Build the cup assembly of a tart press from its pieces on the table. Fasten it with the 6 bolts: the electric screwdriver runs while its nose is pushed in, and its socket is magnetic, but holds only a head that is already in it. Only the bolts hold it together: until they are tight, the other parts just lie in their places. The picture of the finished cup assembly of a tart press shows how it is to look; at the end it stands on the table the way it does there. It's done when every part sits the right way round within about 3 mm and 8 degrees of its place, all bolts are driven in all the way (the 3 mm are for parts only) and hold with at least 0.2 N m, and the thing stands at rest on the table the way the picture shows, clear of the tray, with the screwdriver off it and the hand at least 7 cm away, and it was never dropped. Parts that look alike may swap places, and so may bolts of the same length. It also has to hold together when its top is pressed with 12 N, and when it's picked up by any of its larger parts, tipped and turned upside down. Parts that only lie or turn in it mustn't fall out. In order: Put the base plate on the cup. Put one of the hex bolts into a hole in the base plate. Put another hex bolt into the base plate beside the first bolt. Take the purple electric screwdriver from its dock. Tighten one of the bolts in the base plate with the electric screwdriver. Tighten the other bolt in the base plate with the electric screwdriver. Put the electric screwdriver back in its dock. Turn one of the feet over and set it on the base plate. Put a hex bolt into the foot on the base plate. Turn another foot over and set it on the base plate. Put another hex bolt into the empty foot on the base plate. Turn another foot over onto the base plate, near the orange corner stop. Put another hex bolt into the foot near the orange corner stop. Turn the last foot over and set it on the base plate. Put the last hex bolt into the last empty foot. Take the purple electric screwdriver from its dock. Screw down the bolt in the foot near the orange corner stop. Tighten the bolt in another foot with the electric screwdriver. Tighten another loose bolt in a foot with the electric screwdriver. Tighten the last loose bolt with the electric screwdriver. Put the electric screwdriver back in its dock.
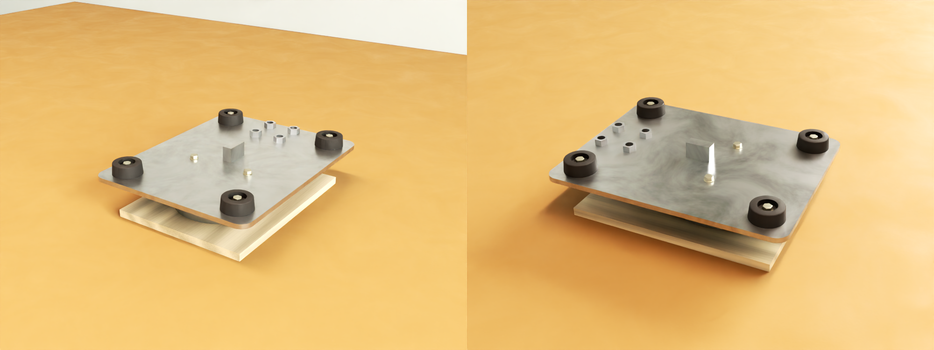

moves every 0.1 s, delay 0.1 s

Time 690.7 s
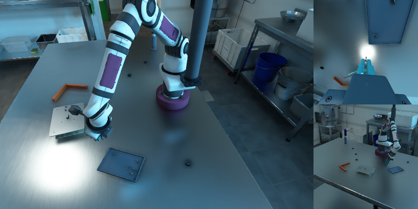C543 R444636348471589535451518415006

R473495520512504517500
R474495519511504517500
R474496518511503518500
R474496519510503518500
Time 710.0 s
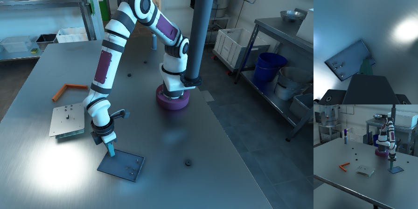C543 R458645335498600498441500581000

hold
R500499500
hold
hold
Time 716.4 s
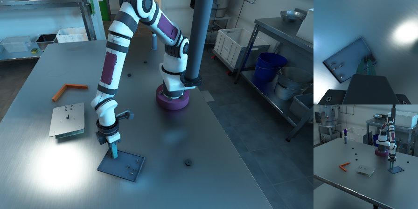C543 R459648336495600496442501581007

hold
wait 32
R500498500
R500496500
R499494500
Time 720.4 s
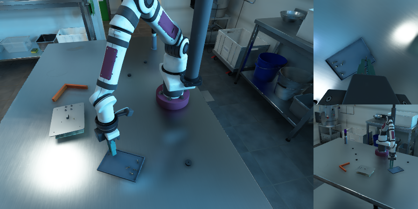C543 R458643336494600496440499580006

R488492507508489500500
R486493509509486501500
R484494511510484501500
R483495511511484501500
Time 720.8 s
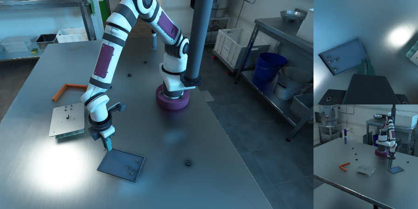C543 R453640339493600506428491568006

R482496511512484501500
R482496510512484502500
R483496510512484502500
R484496511512484502500
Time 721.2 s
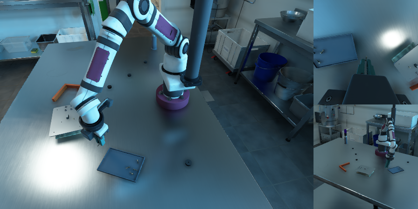C543 R446638344489597521414480547006

R484496512512484501500
R483496511512485501500
R483496510513485501500
R482497511513485501500
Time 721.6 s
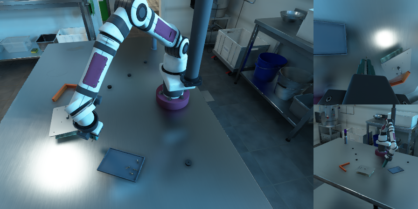C543 R439636348482592534407473523006

R482497511513485501500
R481496512513486502500
R481496512514486502500
R480496511514486502500
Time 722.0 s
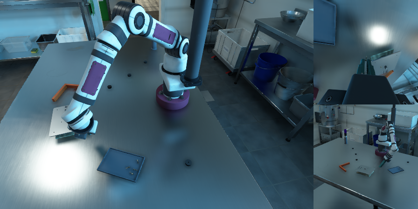C543 R431635353472585546405470498006

R480496510515487501500
R480496510515487501500
R480497511515487502500
R480497511515487502500
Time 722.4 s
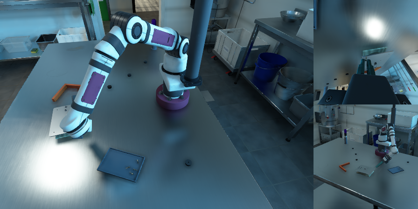C543 R423633357462574556407472474006

R479496511516488502500
R479497512516488502500
R479497512516488502500
R480497512516489502500
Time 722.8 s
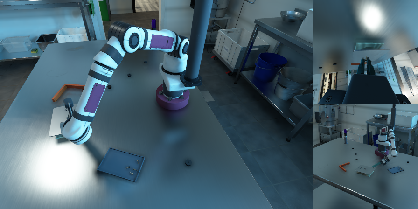C543 R414632362450559564414479453006

R480498512517490503500
R478499511517490503500
R477500511517490503500
R478501510516491503500
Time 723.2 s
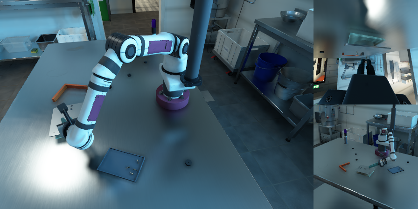C543 R405631367439541568423489438006

R482503508514492503500
R487504506511494502500
R491505505508496502500
R495505503
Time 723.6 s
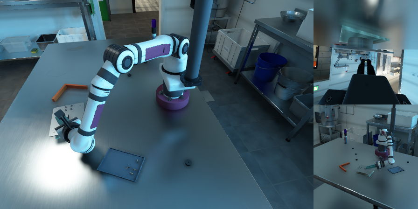C543 R398632370432526568429499429006

R498504501
hold
hold
hold
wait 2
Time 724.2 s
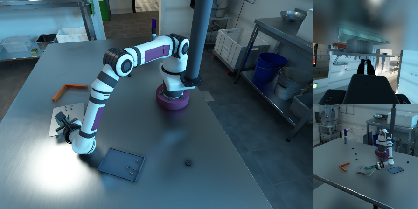C543 R397633370431524568430500429006

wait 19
R500501499501500500500
R500503499501500499500
R500503499
R499503500
R499503500
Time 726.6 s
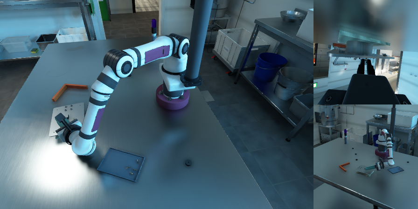C543 R397634370431524568430501429006

R500503500
hold
R500502500
R500502500
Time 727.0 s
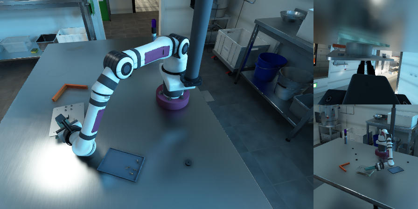C543 R397635370431524568430501429006

R500503500
hold
R500500500
hold
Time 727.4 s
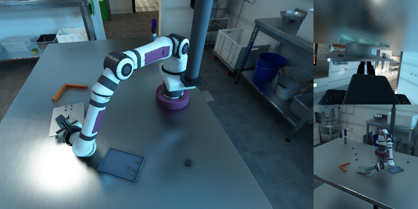C543 R397635370431523568430501429006

hold
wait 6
R500501500
hold
R500502500
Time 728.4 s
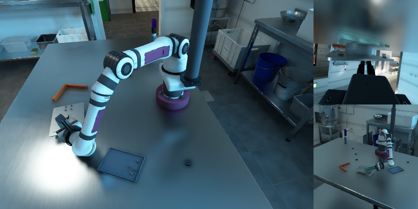C543 R397635370431524568430501429006

hold
R500501500
hold
R499501501
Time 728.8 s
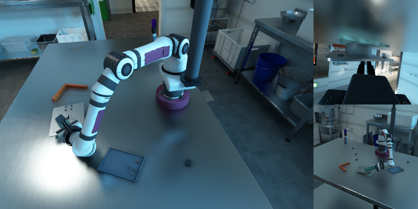C543 R397635370431524568430501429006

R500501501
R501501500
R502501500
R501500499
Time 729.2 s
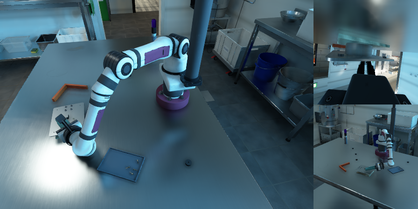C543 R397635370431524568430501429006

R499500499
R499501499
hold
R499501499
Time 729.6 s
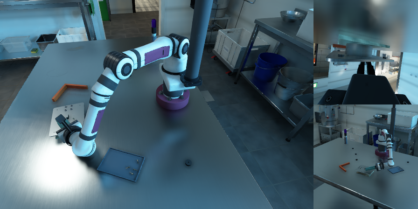C543 R397635370431524568430501429006

R500501500500500500500
R500501500
R500501500
R500502500
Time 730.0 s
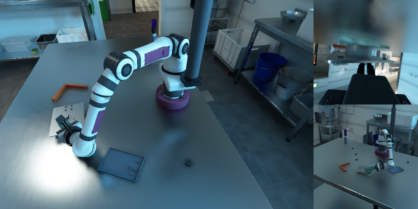C543 R397636370431524568430501429006

hold
R500501500
R500501500
R500502500
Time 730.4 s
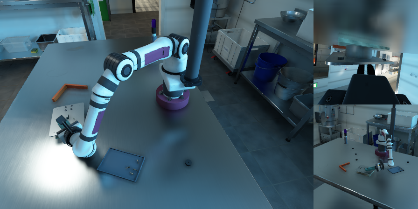C543 R397636370431524568430501429006

R500502500
R500502500
hold
hold
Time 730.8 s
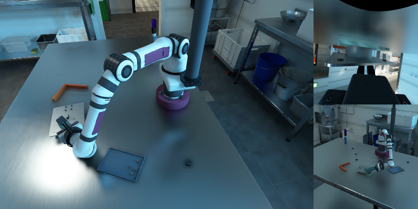C543 R397637370431524569429501429006

R500502500501501500500
R500501501
hold
hold
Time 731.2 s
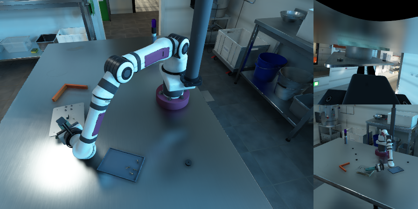C543 R397637370432523569429501430006

R500501501501500500500
hold
R500500500499500500500
hold
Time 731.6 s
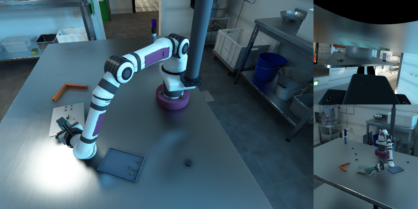C543 R397637370431522569429502429006

hold
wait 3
R500500500500500500514
R500500500500500500504
R500499500
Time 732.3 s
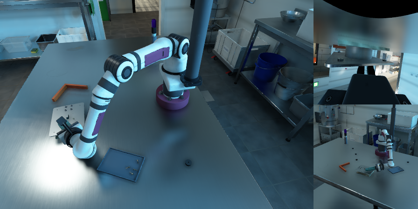C543 R397637370432523569429501430006

R501497498
R504494496500500500504
R507490493
R509489492
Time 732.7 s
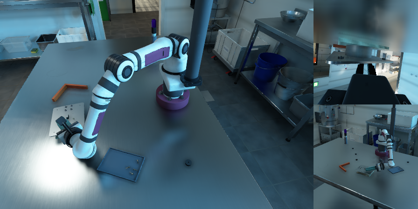C543 R398635369431523569429501429010

R508490492
R505493494
hold
hold
